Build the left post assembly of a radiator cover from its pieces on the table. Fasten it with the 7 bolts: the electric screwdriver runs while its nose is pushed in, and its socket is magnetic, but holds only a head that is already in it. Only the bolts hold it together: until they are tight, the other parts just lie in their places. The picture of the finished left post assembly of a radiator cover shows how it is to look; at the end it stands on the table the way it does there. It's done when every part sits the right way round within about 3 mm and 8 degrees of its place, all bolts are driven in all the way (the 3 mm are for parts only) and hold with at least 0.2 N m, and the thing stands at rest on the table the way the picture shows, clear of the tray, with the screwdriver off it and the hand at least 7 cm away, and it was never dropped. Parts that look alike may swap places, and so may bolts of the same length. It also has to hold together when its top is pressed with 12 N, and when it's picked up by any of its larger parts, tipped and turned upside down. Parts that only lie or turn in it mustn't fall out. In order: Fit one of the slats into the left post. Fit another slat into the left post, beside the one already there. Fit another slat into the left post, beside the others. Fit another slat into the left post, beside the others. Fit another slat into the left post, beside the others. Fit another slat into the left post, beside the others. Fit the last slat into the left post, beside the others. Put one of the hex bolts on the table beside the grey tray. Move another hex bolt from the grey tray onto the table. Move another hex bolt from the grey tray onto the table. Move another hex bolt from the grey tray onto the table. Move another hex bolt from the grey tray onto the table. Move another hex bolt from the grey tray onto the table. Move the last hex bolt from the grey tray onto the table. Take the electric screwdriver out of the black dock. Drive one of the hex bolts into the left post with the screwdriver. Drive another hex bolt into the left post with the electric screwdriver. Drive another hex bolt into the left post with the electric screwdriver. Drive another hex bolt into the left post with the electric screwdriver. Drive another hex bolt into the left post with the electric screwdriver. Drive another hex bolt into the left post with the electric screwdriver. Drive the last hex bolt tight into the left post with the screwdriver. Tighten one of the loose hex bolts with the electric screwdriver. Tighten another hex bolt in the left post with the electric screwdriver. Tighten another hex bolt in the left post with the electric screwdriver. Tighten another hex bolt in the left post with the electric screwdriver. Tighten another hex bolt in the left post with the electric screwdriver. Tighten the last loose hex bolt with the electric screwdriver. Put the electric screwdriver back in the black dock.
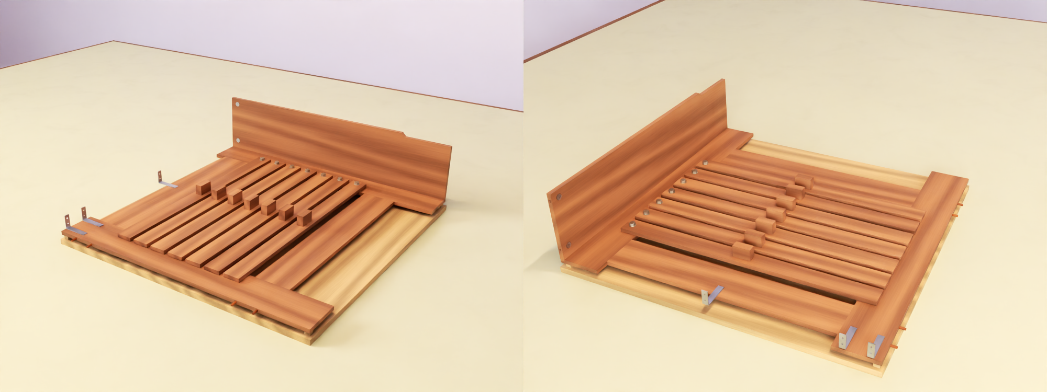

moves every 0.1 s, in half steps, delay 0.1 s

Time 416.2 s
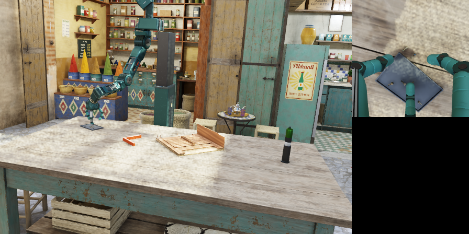C513 R357638785499597524588512454071t500457651i538522651m462522652e408567816

R500472498
R500488498
hold
hold
hold
hold
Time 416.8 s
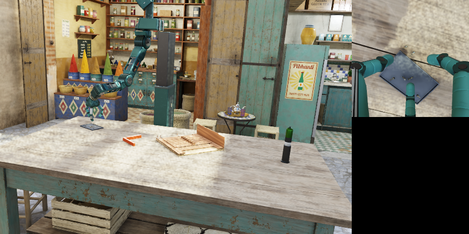C513 R357633784499597524588512454070t500457651i538522651m462522651e409568816

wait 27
R500496496498496500500
R502490490496490498500t500501499i499500499m501499499
R505492478494478496500t500506493i494497492m506497492
R507500464490468496500t500510489i490494486m511494486
R511508448486460494500t500511488i490494488m510494488
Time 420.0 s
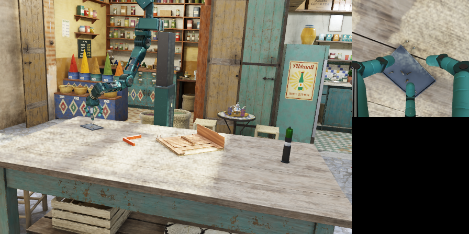C513 R358632780498598521593509464061t500461647i533519647m467519646e410568817

R516510436482456494500t500510492i491495493m509495493
R516510434482454494500t500506496i492495498m508495498
R515508442484458494500i491495499m510494500
R513506454486464496500t500502500i489494500m511494500
R511506462486470498500t500505500i491495500m509495500
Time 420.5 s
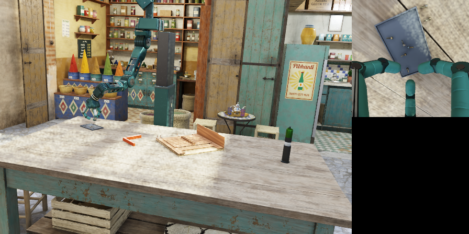C513 R362634764499600506600501502031t500473637i519511637m481511637e413570818

R509512474490478498500t500509500i495497500
R504518488494486498500t500512499i497498499
R502518496t500501499i496498498m504498498
R500510500t500505495i488493492m511494492
Rt500510492i482490485m517490485
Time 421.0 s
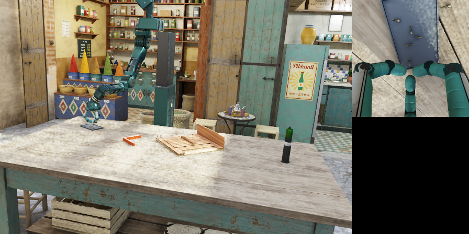C513 R363638759500600500599500516008t500482635i508505635m492505635e413570819

Rt500513491i483490484m517490484
Rt500508496i487492489m513492489
Rt500497506i505503504m495503504
hold
Rt500497505i505503503m495503503
hold
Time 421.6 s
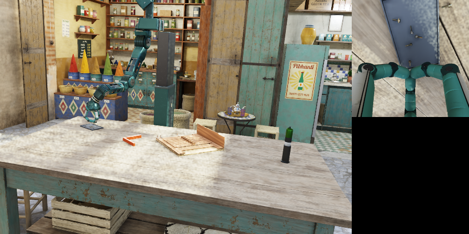C513 R363638759500600500599500516004t500489635i509505635m492505635e413570819

hold
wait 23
R500506500498500500500
R500516498
R498526498496500498500
R496532498
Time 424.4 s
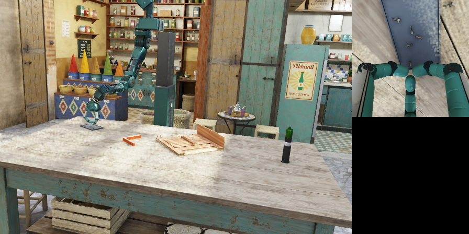C513 R363640759500600499599500516009t500487637i511506637m489506637e413570819

R498534500496500496500
R500530500496500496500
R500524502496500498500
R500518502496500498500
R500514502
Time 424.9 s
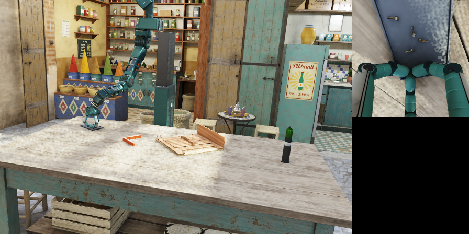C513 R363648759503600495599497516009t500487637i511506637m489506637e411569818

R500510502
R500508502
hold
Rm498501503
Rt500504500i497498500m501499503
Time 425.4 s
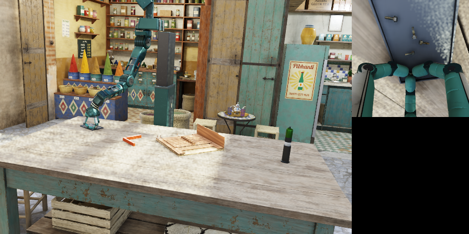C513 R363649759504600494599497517008t500487637i511506636m490506634e411569818

Rt500505500i496497500m502499502
Rt500505500m502499502
Rt500500499i500500499m502499502
Rt500499499m502499502
Rm503499502
Rm502499502
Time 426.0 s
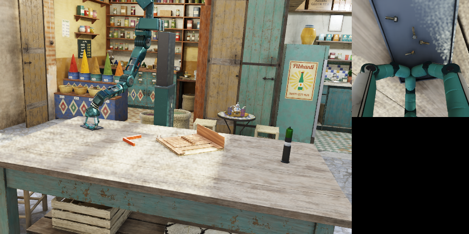C513 R363649759504600494599497517002t500490636i510506636m494504634e411569818

R500502502t500503498i496498498m501500500
R500498502t500504498i495497497m501499499
R502494502t500505497i494497496m502499498
R502488502i494497496m504498497
R502484500t500505497i494496496m505497497
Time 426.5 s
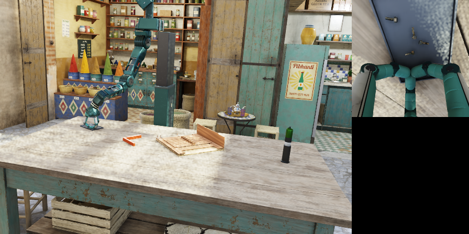C513 R363649759504600495599497516001t500491636i509505636m494503635e411569818

R502484502i493496495m505497496
R502486502t500506496i492496494m506497495
R500490502i492495493m506496495
R500494500t500507495i491495493
Ri490495492m507496495
